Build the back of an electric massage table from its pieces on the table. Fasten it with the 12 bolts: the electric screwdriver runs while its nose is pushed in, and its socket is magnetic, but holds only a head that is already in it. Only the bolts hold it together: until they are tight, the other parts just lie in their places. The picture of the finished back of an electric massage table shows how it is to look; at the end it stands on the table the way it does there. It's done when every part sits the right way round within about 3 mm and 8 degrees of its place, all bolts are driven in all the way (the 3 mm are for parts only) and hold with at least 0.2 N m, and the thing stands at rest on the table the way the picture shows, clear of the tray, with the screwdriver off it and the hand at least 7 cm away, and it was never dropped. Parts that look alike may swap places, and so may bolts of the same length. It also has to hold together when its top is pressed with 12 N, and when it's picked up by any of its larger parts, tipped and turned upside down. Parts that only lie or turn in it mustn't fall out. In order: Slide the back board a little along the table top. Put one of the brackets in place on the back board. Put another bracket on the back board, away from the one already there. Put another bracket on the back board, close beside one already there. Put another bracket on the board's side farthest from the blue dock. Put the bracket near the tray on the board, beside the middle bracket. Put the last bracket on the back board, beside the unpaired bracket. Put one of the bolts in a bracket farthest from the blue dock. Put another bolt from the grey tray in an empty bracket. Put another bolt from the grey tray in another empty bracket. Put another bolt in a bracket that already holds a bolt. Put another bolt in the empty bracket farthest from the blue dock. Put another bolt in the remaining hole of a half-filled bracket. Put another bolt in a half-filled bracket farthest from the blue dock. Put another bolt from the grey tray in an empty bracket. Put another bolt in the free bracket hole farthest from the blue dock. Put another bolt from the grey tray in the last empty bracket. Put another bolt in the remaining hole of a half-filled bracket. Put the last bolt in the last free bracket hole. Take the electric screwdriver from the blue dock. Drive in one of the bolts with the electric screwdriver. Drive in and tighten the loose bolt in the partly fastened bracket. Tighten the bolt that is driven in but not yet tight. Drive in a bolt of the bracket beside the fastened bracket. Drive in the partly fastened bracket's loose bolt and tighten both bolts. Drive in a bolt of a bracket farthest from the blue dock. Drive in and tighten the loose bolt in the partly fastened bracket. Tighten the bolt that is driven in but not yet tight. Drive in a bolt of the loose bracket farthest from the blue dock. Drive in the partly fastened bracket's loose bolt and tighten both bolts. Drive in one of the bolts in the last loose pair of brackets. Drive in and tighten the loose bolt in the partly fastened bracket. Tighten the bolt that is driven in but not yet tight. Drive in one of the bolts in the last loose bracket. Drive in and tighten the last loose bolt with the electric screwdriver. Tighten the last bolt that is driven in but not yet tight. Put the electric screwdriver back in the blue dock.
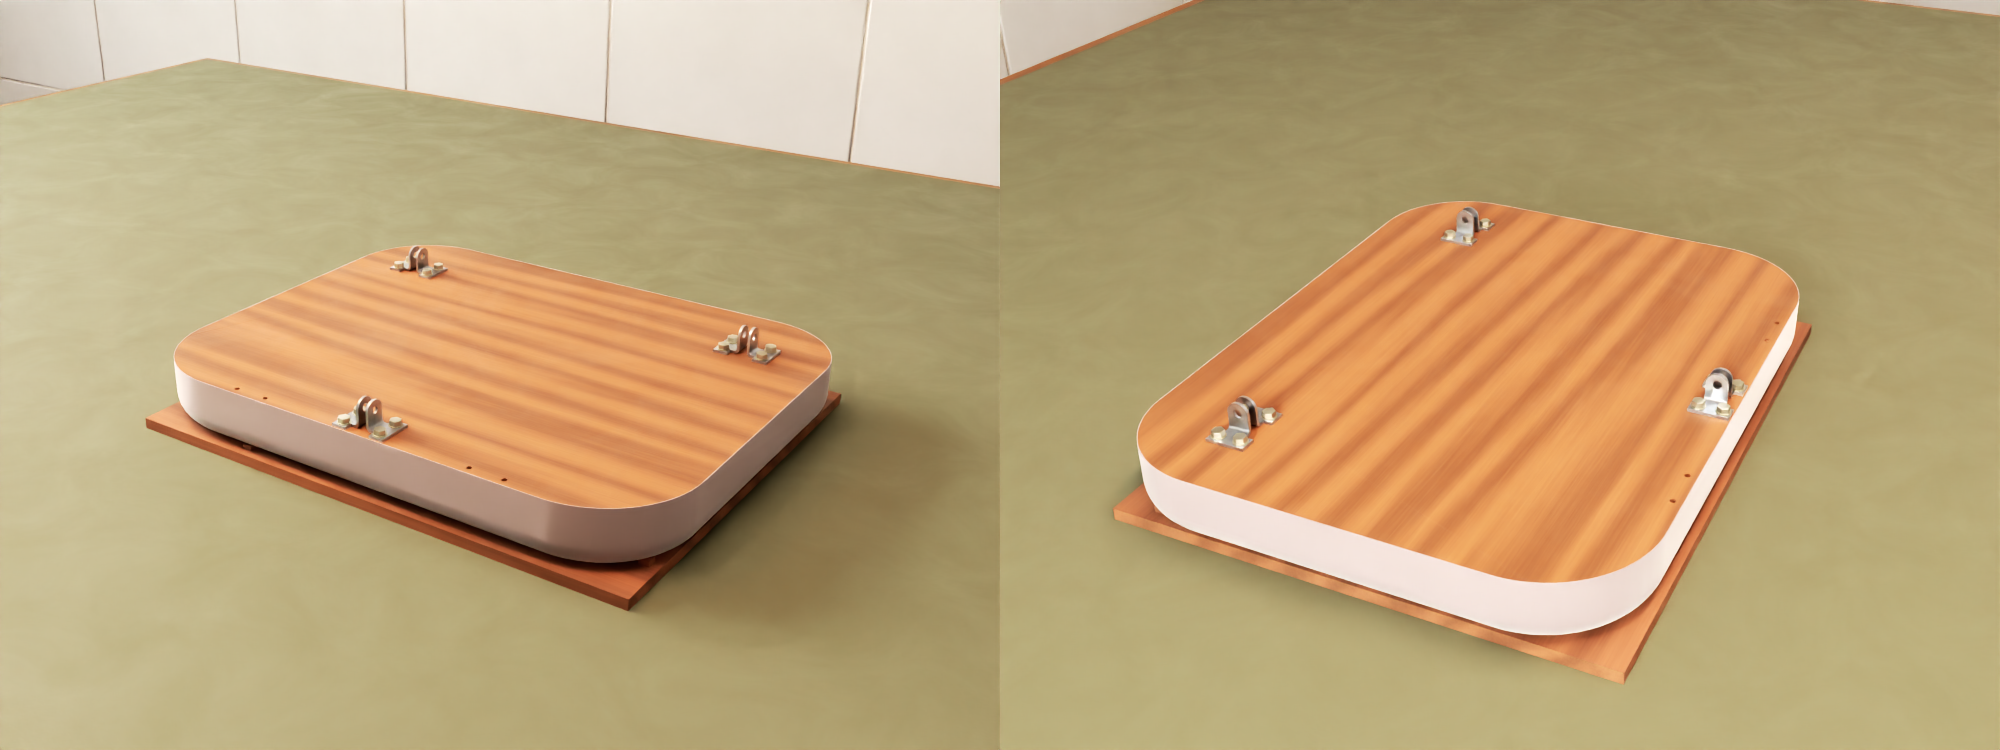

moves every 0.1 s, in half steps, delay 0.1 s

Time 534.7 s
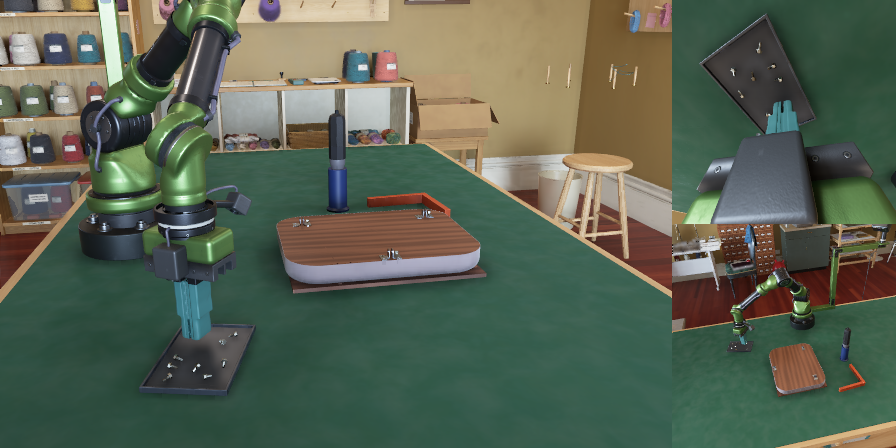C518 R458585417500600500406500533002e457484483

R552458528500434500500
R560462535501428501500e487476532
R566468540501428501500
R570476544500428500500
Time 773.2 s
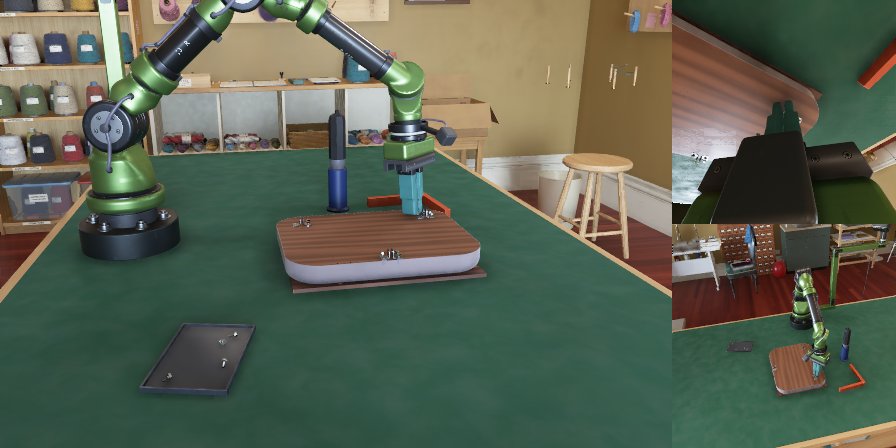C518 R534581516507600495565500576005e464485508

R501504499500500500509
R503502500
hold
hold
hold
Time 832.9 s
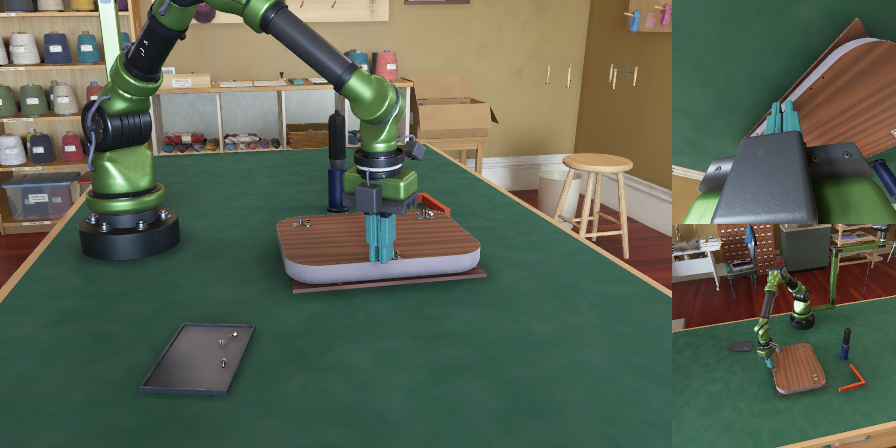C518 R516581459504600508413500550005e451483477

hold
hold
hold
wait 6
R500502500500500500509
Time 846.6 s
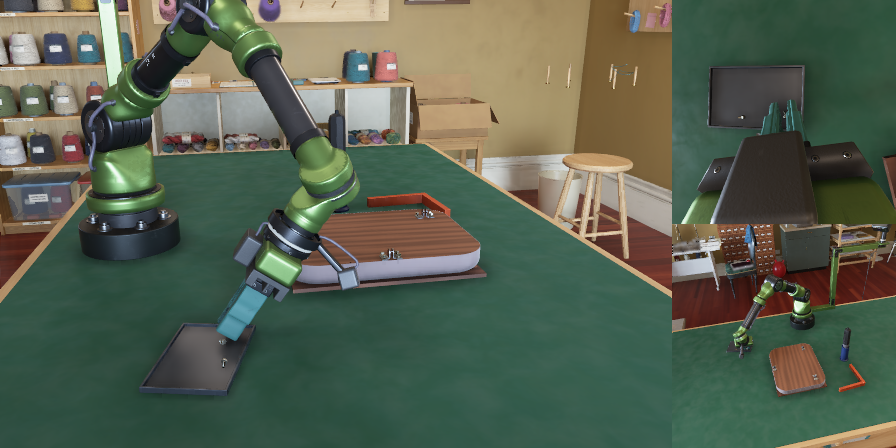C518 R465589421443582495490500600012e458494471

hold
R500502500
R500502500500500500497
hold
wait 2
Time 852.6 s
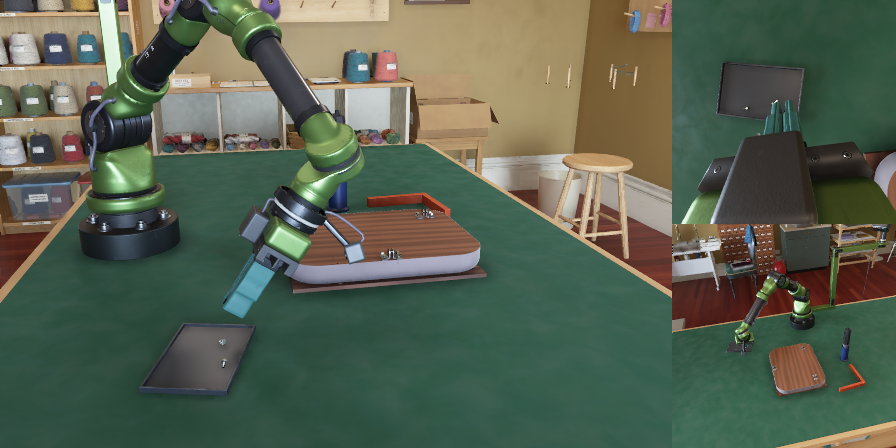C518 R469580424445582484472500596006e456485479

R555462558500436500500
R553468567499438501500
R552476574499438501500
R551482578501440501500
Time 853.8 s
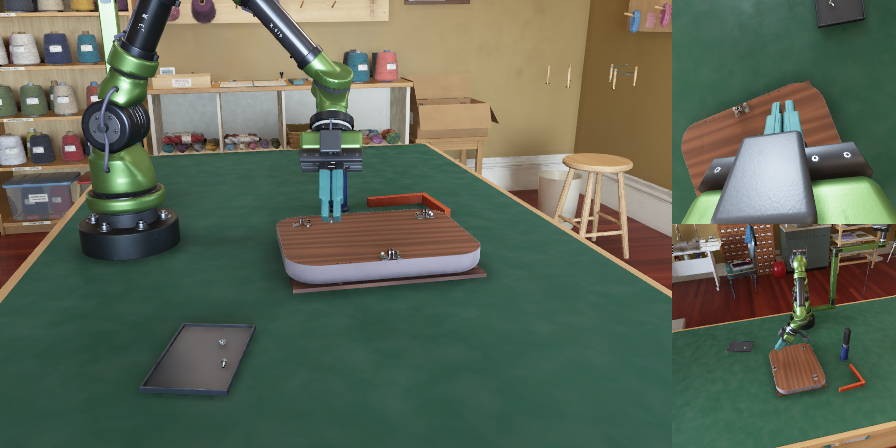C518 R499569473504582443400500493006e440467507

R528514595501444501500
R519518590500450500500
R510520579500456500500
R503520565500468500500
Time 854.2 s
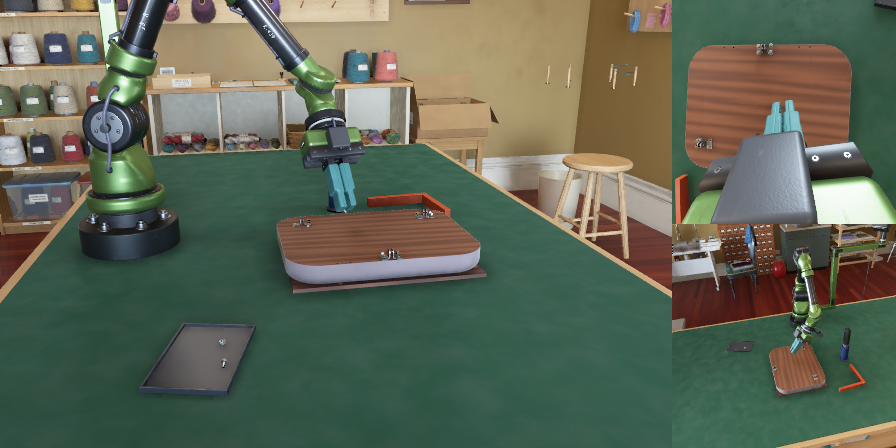C518 R504571492525582448410500456006e438467511

R497520551500478500500
R496522534500488500500
R497522521
R499520510
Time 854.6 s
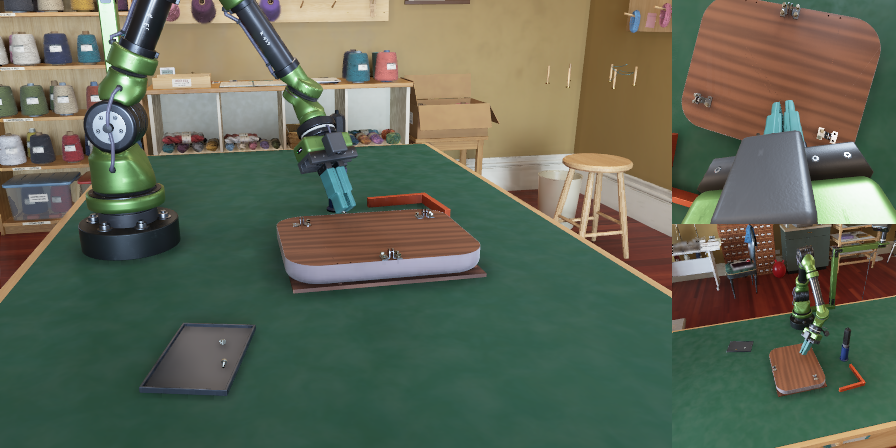C518 R504576502533582452418500443006e441468513

R499516504
R500512500
R500510500
hold
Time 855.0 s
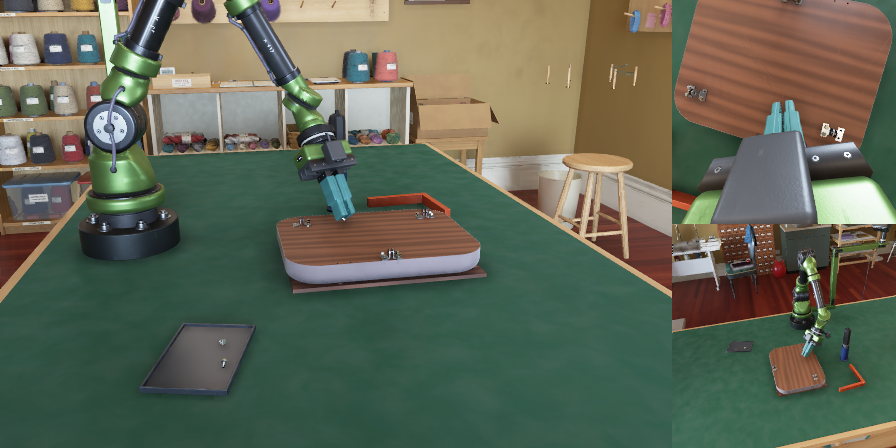C518 R503579503533582452418500443006e443469514

R500502500
hold
hold
hold
hold
R500500500500500500508
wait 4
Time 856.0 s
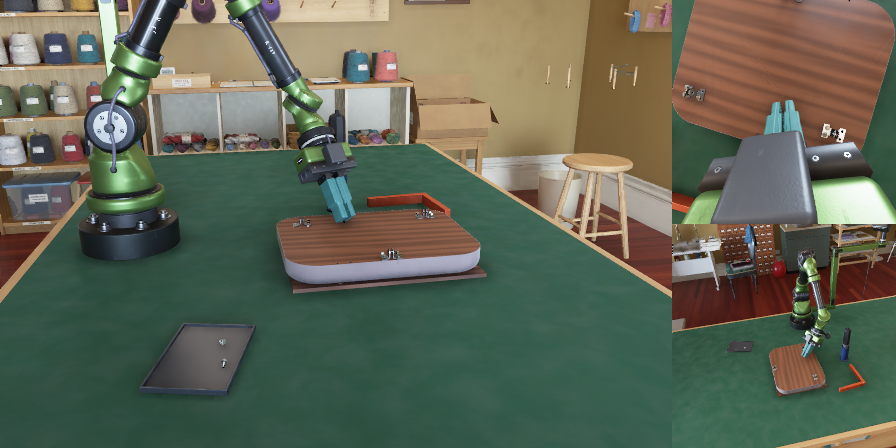C518 R503580503533582453418500443012e443469514

hold
hold
hold
hold
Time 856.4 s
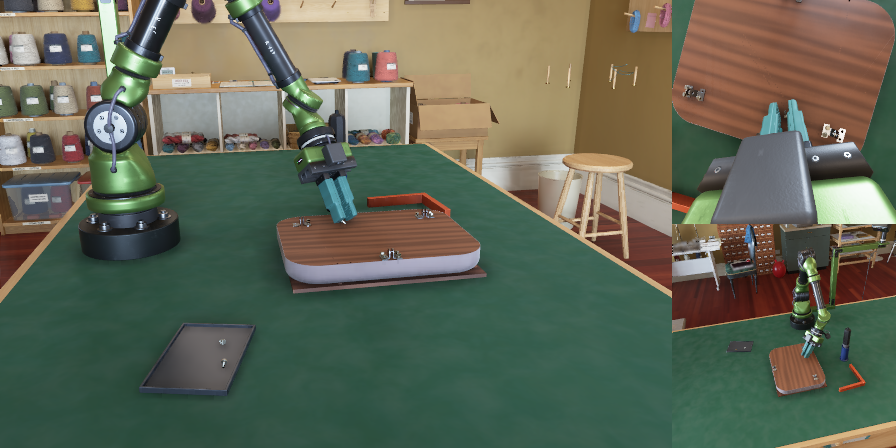C518 R503580503533582453418500443014e443469514

hold
hold
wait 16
R500494500
R500484500500500500495
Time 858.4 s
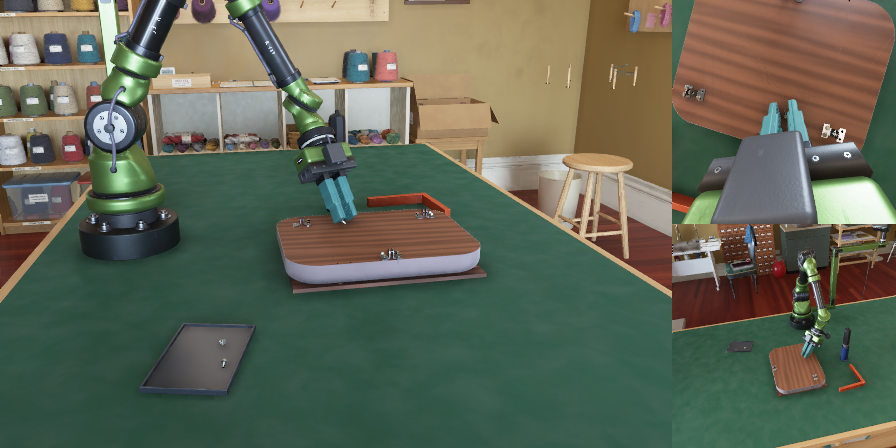C518 R503579503532582453418500443014e443469514

R500478500506500503500
R500476500512500508500
R501482499524500519500
R501492496535500526500
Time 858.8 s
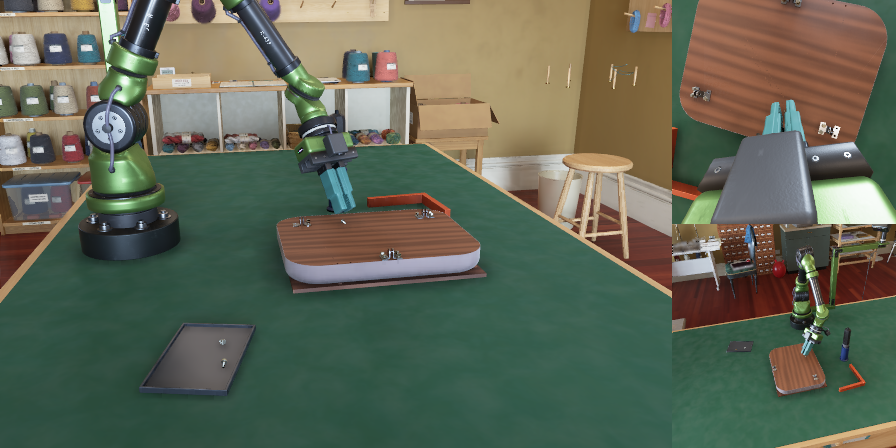C518 R503575503529586458418500443008e439467512

R503500494540500528500
R504502496540500525500
R503506497534500522500
R503508497528498520500
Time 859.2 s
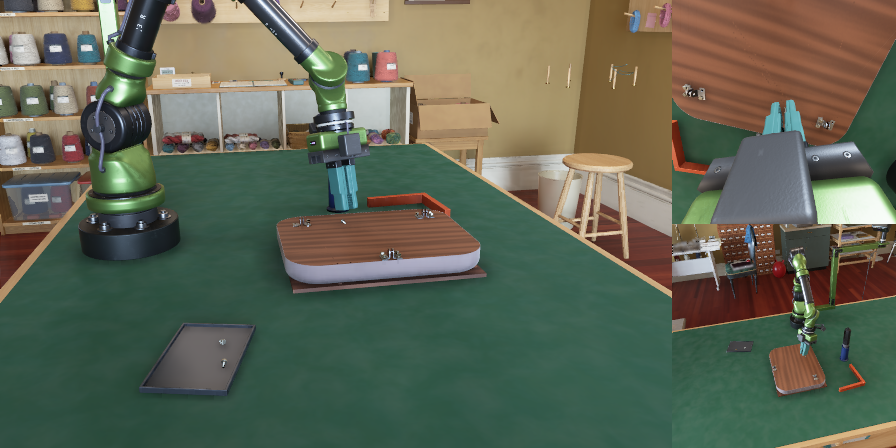C518 R504575502509599486417500444008e440468501

R500510497523498516500
R499510499519500512500
R500506500510500507500
hold
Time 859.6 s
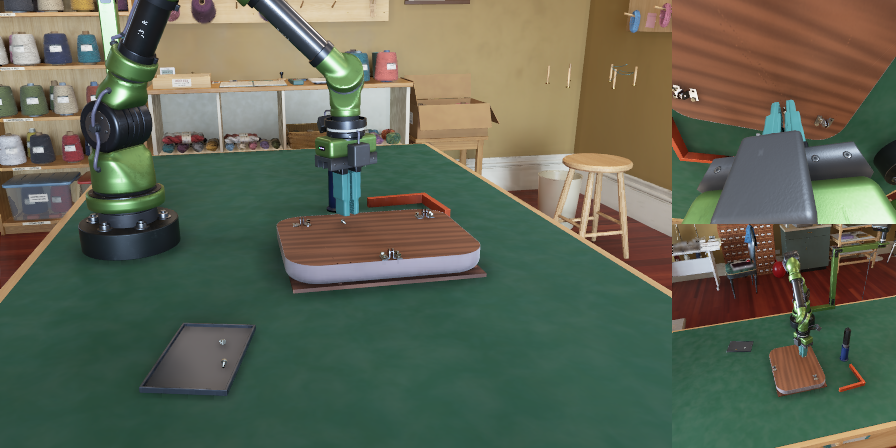C518 R504577502500600500418500443008e444471495

hold
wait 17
R500502500
R501504501500496500500
R501508501500490500500e507506490
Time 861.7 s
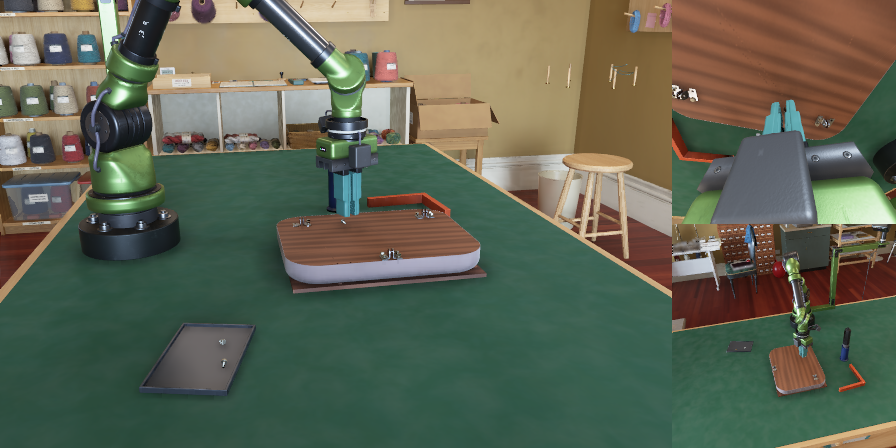C518 R504577502500600500418500442008e444471495

R503510503500486500500
R504510501500484500500
R504508501500484500500
R503510500500488500500
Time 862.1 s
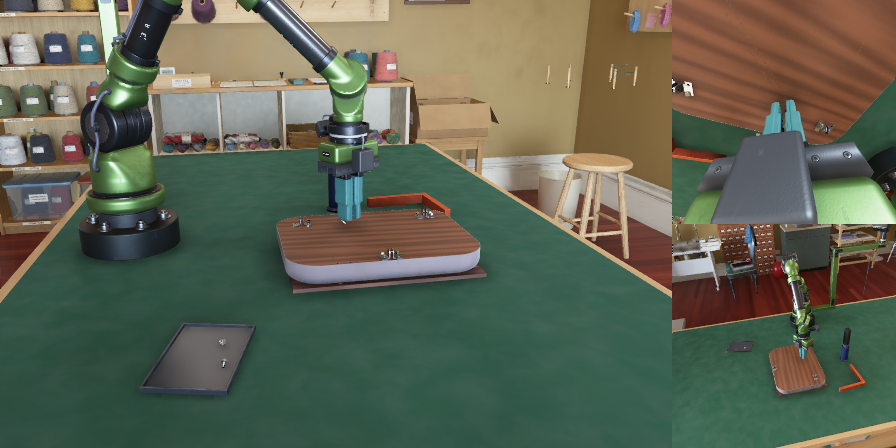C518 R505579502500600500425500434008e446472493

R500510500500494500500
R500510500
R500508500
R500506500
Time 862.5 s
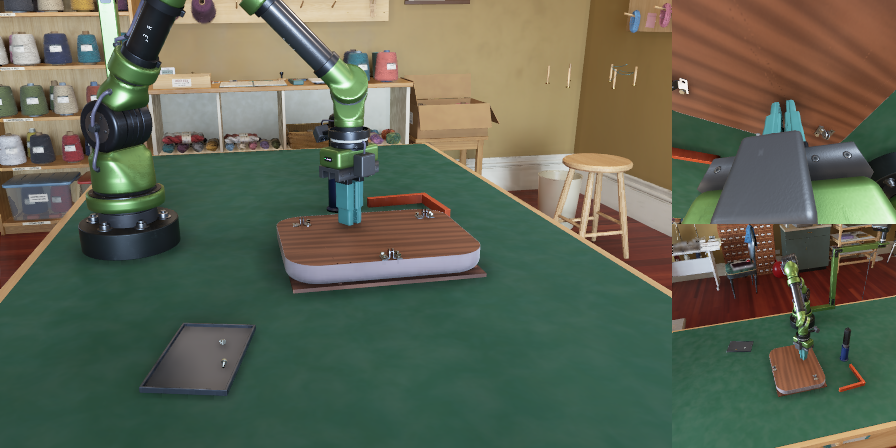C518 R505581502500600500427500432008e447473493

R500504500
R500504500
R500504500
hold
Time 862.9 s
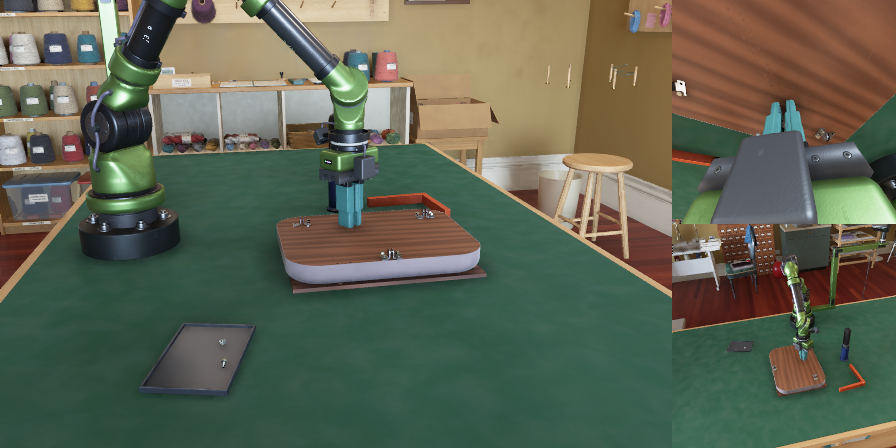C518 R505582502500600500427500432008e447473493

R500502500
R500502500500498500497
hold
R500502500500500500500
hold
R500502500500500500497
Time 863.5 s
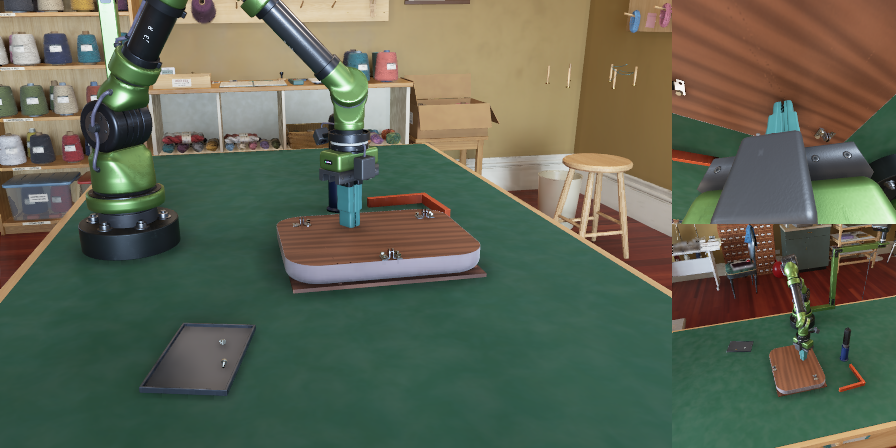C518 R505582502500600500427500431002e447473493

hold
hold
R500502500500500500505
hold
hold
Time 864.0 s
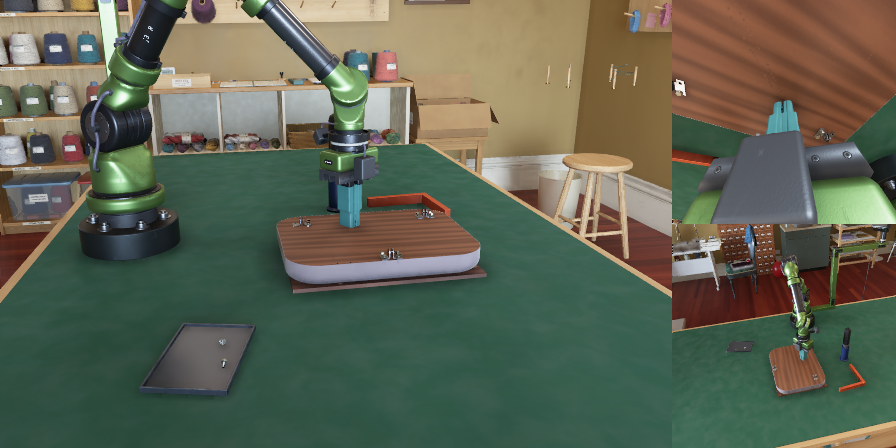C518 R505582502500600500427500431002e447473493

hold
hold
hold
hold
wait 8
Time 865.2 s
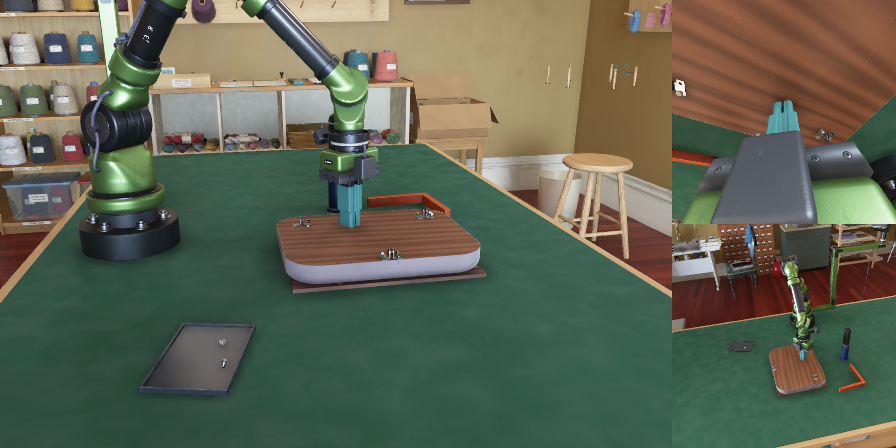C518 R505582502500600500427500431002e447473493

hold
hold
hold
hold
R500502500500500500515
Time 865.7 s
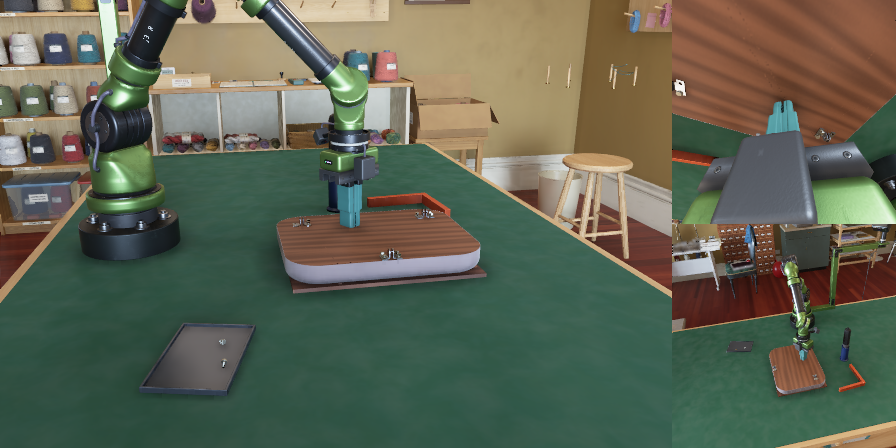C518 R505582502500600500427500431002e447473493

R500498500500500500512
hold
hold
hold
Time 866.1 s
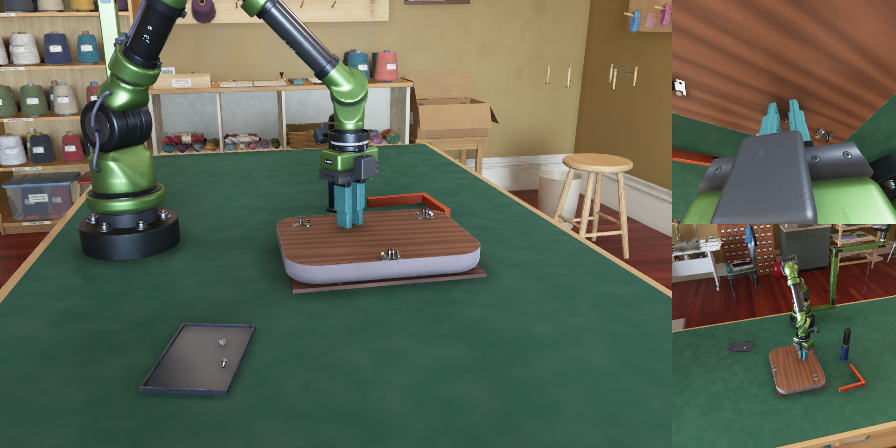C518 R505582502500600500427500431017e447473493

hold
hold
hold
hold
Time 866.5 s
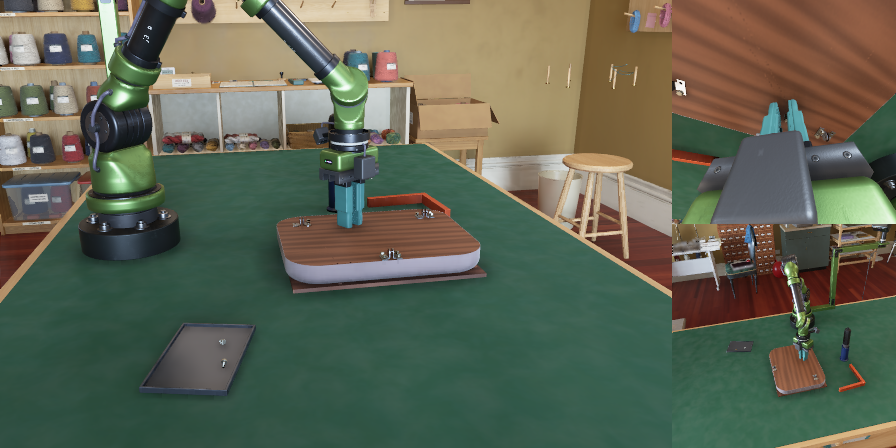C518 R505582502500600500427500431014e447473493

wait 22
R500496500493500493500
R500492500485500484500
R499490501473500476500
R499488501464500468500
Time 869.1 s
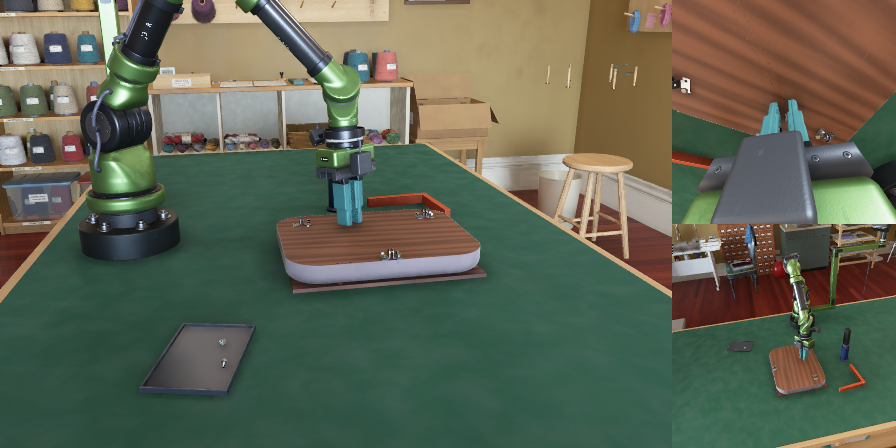C518 R505581502510599489427500431014e444470499

R499488501461500462500
R497488503461500462500
R497490506461502462500
R497490506460502461500e504504552
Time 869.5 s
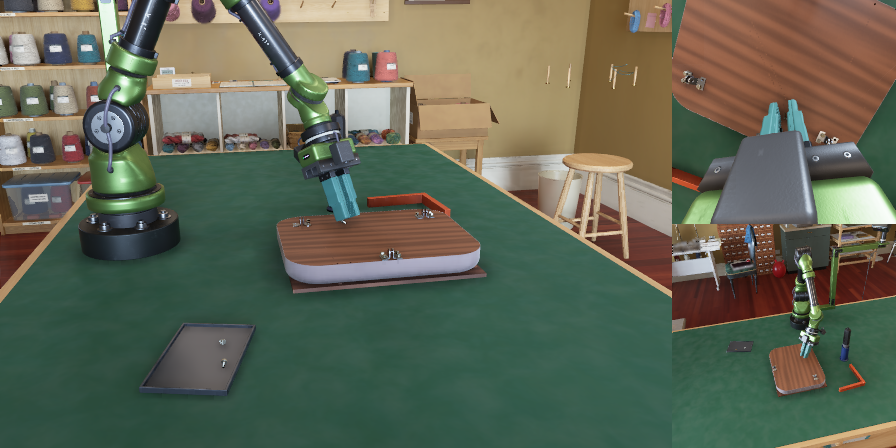C518 R504579503533588465428499431014e439467510

R497490506458500460500
R499492507461500460500
R498494509464500462500
R497496506467498468500
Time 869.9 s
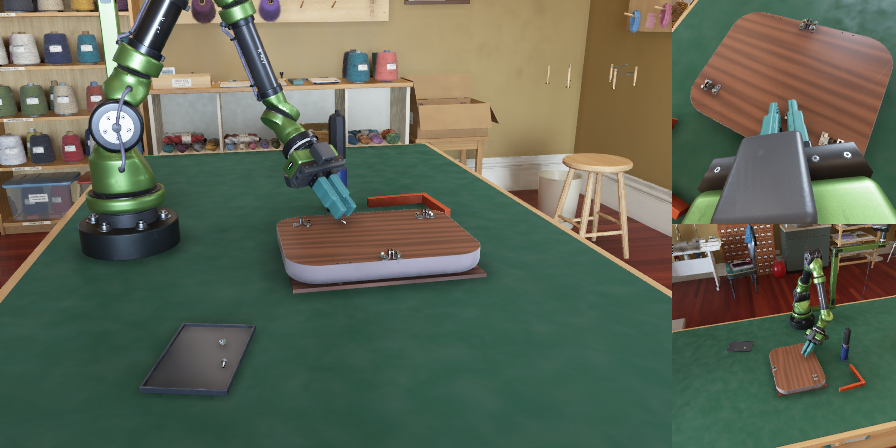C518 R503577504556558440427500432014e445472525

R497498503472498472500
R496502502479500478500
R496506502485500487500
R499508501493500493500
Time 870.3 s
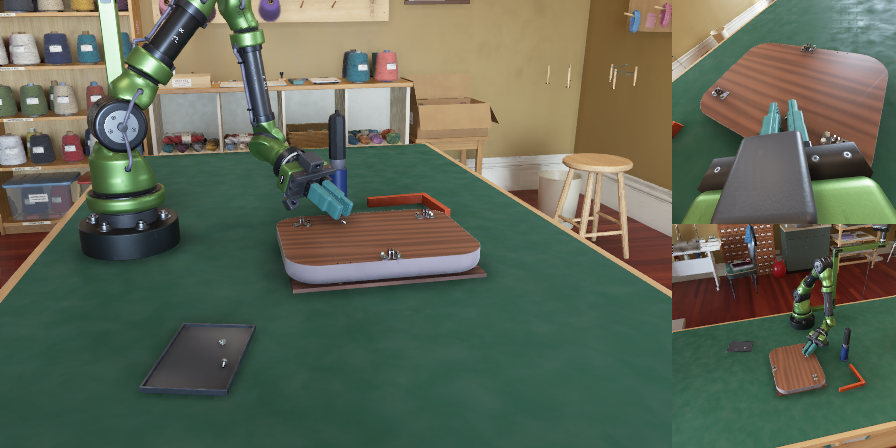C518 R503577505564538433428500431014e452479535

R500508500497502497500
R500506500
R500502500500500500500
hold
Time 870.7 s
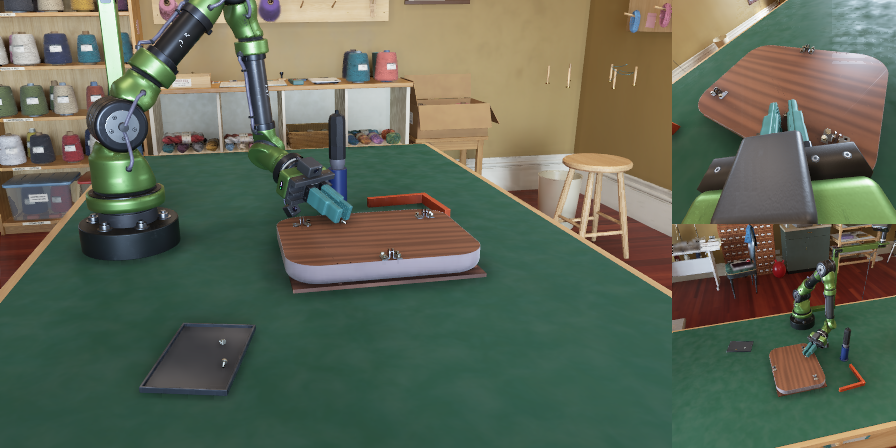C518 R503578505564536432427500431014e453481537

R500500500
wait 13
R500502500
hold
hold
hold
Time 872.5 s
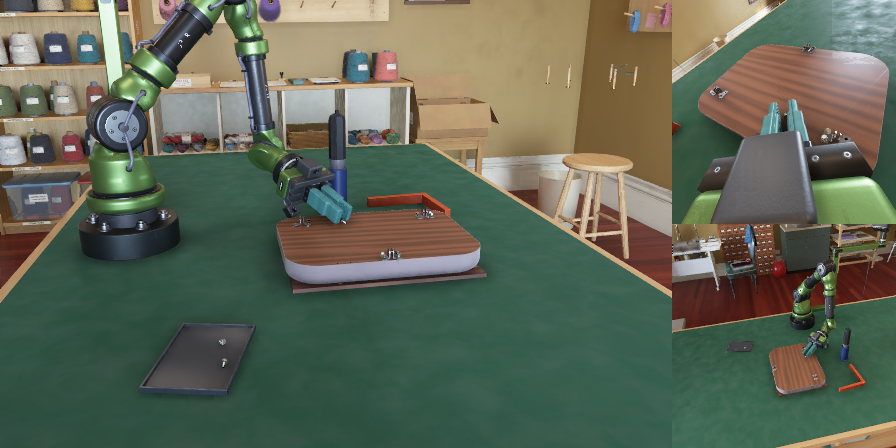C518 R503579505564536432427500431014e453481537

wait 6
R501500499500500500496
hold
hold
hold
R500500500500500500497
hold
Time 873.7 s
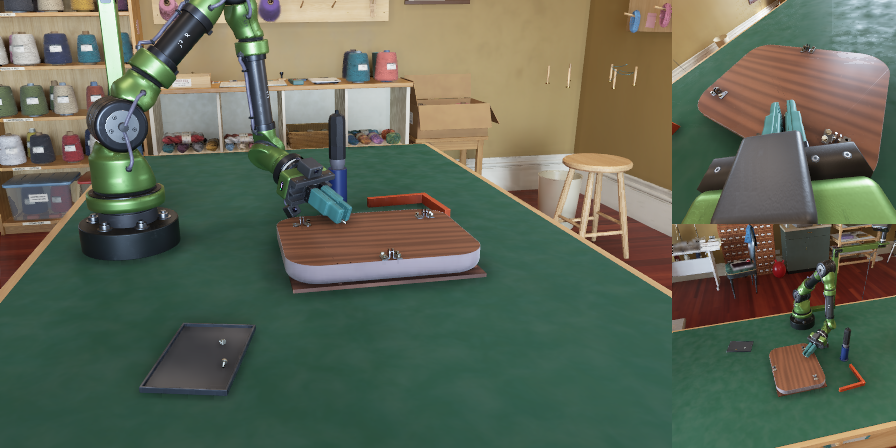C518 R503579504564536432427500431006e453481537

R500500500500500500497
hold
hold
R500500500500500500505
hold
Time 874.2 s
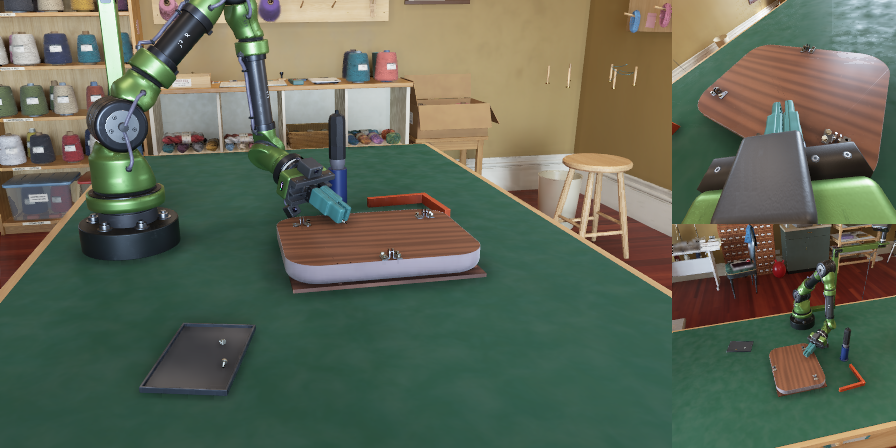C518 R503579504564536432427500431005e453481537

hold
hold
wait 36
R500494500
R500484500501502501500
